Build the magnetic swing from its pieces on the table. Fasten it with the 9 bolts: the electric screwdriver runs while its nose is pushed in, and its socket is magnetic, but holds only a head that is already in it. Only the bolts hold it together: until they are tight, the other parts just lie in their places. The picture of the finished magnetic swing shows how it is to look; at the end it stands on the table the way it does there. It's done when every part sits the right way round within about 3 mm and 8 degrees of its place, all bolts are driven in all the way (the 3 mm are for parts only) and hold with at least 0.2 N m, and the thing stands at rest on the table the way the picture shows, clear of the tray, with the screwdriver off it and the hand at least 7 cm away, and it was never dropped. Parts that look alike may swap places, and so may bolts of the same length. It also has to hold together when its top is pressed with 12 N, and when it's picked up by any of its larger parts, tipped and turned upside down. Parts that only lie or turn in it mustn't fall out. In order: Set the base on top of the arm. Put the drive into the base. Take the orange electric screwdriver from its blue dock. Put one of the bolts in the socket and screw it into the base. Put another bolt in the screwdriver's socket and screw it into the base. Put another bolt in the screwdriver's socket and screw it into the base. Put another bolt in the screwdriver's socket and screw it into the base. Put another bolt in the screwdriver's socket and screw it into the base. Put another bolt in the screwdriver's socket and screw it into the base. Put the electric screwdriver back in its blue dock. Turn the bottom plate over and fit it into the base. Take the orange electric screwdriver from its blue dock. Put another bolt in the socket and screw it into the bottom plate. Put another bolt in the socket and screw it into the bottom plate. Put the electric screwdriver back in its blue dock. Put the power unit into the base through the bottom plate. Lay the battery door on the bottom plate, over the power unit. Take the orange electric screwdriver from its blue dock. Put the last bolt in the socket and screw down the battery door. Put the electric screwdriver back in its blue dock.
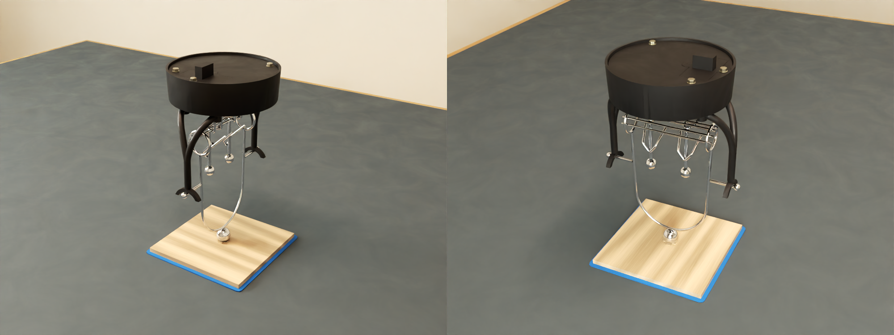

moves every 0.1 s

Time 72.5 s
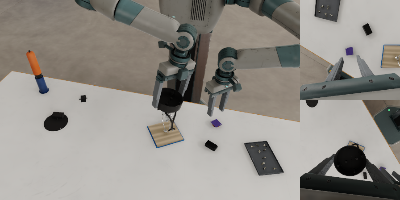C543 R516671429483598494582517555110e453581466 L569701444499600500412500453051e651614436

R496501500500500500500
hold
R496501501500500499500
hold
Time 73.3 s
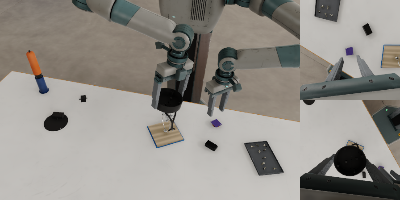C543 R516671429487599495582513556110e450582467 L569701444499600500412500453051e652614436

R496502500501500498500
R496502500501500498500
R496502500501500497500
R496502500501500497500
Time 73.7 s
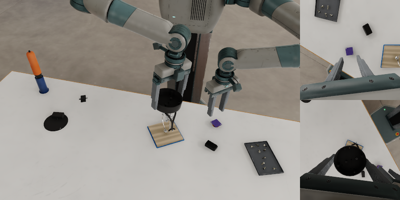C543 R516671429491600497582509556110e448583467 L569701444499600500412500453051e652614436

R496502501501500497500
R496502501501501497500e495503502
R497502501501501497500
R497503501501500497500
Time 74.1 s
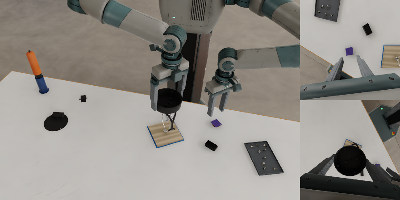C543 R516672429497600499583503556110e445584469 L569701444499600500412500453051e652614436

R497503501501500498500
R498503502501500498500
R498503502501500498500
R498503502501499498500
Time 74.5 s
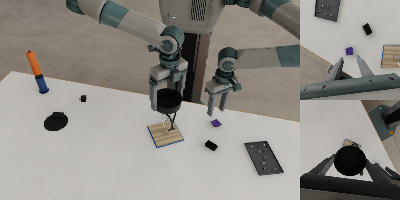C543 R516672429499600499583501556110e443585469 L569701444499600500412500453051e652614436

R498502501500498499500
R499502501500497500500
R499502501500496500500
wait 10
R499502501500497500500
R499502501500498500500
R499502501500499500500
hold
R499503502500500500500
R499503502500501500500
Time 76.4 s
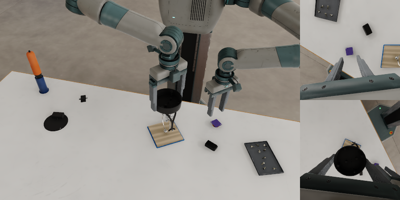C543 R516672429500600500583500556110e443586469 L569701444500600500412500453051e652614436

R499503502500502500500
hold
R499503502500503500500
hold
hold
R499503502500502500500
R499502501500501500500
R499502501500500500500
R499502501500499500500
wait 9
R499500501
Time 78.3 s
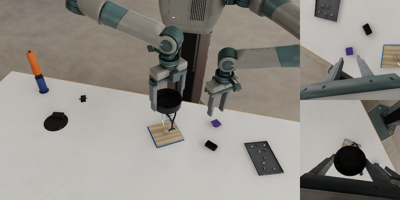C543 R516672429500600500583500556110e443586469 L569701444500600500412500453051e652614436

R499499501500500500518
hold
hold
hold
R499498501
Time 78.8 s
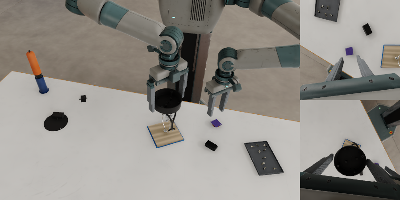C543 R516672429500600500583500556128e443586469 L569701444500600500412500453051e652614436

R500493501
R500486501
R500477501
R500472501
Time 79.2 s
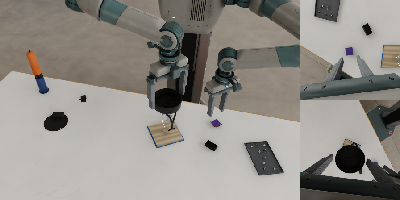C543 R516667429500600500583500556128e443583470 L569701444500600500412500453051e652614436

R500471501
R499475501
R499482502
R499486501
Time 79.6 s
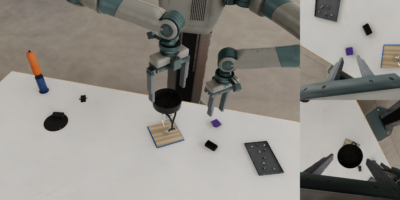C543 R516659429500600500583500556128e443579471 L569701444500600500412500453051e652614436

R500490502
R500493502
hold
hold
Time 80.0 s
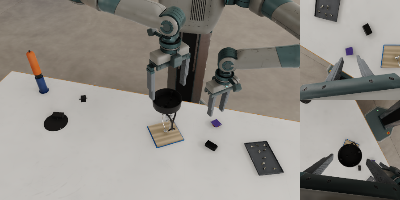C543 R516657429500600500583500556128e443577471 L569701444500600500412500453051e652614436

R499499501
hold
hold
R499499502
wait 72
R497499502
R491499505500498501500
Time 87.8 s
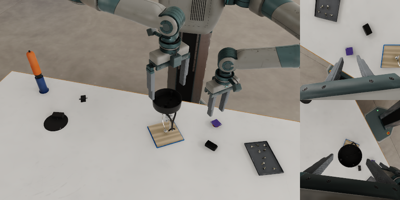C543 R515657429500600500583500556128e443577471 L569701444499600500412500453051e652614436

R482498510500496502496
R468498516500493504500e478495513
R456497522499491505496
R447496527500489506500
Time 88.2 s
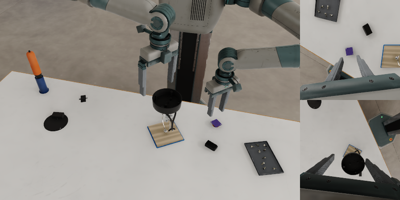C543 R504656435495600499578505563120e436576476 L569701444499600500412500453051e652614436

R442496530500489507496
R441497530501488507500
R441498530501488507496e463497533
R441498529502488508500
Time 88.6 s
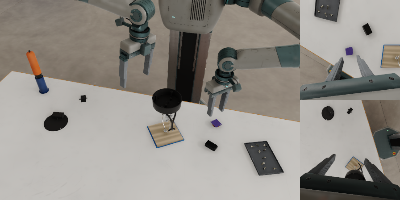C543 R483655445487599498567510574112e421574487 L569701444499600500412500453051e652614436

R441499530502488508496
R440498531502488508500
R440498532502488508497e465502540
R439498531503488508500
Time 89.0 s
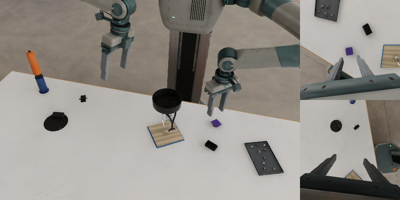C543 R461655456478598497554514583105e408575501 L569701444500600500412500453051e652614436

R440498530503488508496
R440497530503488508500
R441497531503488508496e473507548
R442496531503489508500
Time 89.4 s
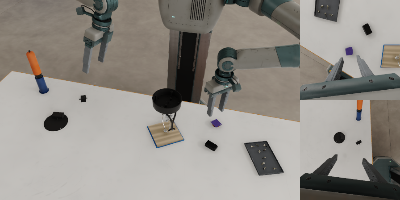C543 R440654466470595496539516591097e397577519 L569701444500600500412500453051e652614436

R443496530504489508496
R443496529504489508500
R442496528504489508496
R442495529504489509500e484515552
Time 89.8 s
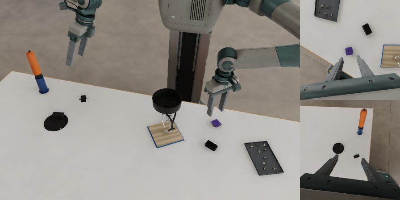C543 R419653477462593496524514596089e388582538 L569701444500600500412500453051e652614436

R442494530505489509497
R442495530505489509500
R441496530505489508496
R440497529505489508500
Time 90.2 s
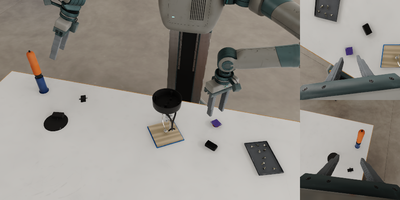C543 R398652487455589495509510599082e384590559 L569701444500600500412500453051e652614436

R440497529506490509496
R441498529506490509500
R446504527506490509500
R454519524505492508500
